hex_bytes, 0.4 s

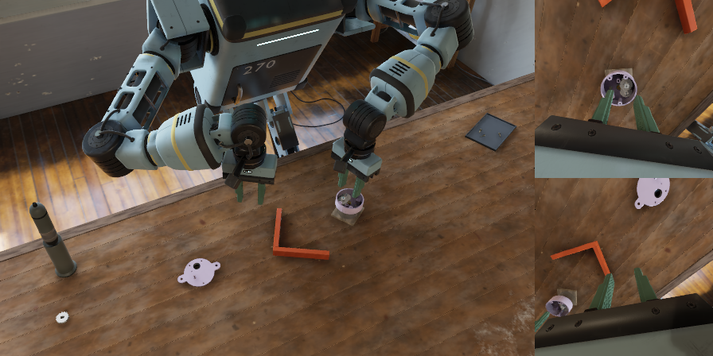R -31 835 751, 0 100 0, -99 0 15, 36. L 208 880 827, -3 100 -1, -66 -1 75, 36. Base. Camera 1727, 1 72 70, 100 -1 0

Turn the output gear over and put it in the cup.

82C8207DA800800800AB47FC7FD7C6800800800AC0800800800
